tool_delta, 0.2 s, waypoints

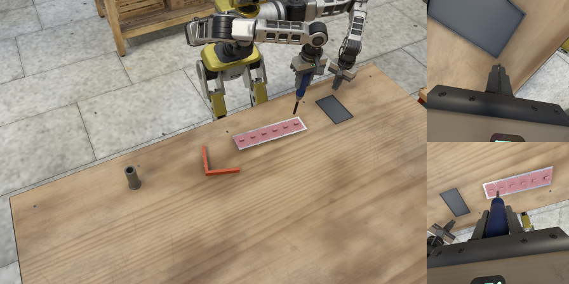R 327 852 904, 0 100 0, -94 0 -35, 32. L 557 1074 1121, -4 100 -4, -72 0 70, 3. Base. Camera 1876, 0 80 60, 100 0 0

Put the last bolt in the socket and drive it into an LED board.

R500500499500500500468 L540501490498512515501
